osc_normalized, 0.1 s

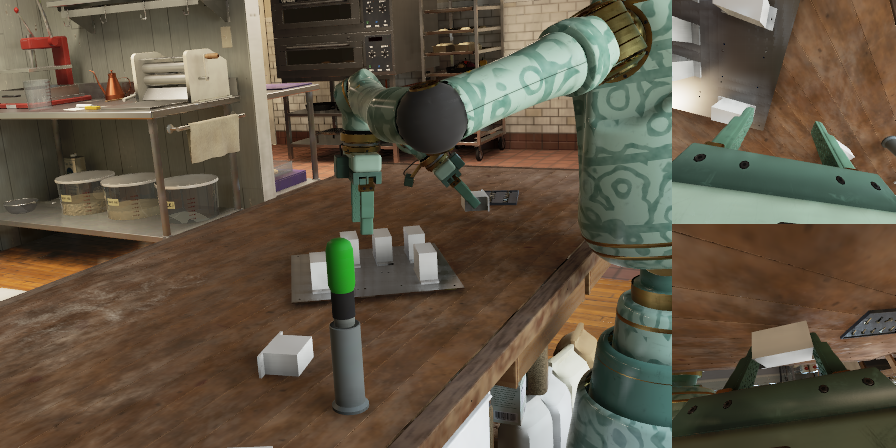R 479 -278 52, -55 -30 -78, 48 -87 -1, 66. L 446 318 152, 4 4 -100, -62 78 0, 81. Base. Camera -182 1422 476, 51 -82 -25, -86 -51 -7

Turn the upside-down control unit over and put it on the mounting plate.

[0.003, 0.033, 0.083, 0.026, -0.049, 0.000, -0.02, -0.008, 0.027, -0.002, -0.019, 0.008, 0.000, -0.47, 0.000, 0.000, 0.000]
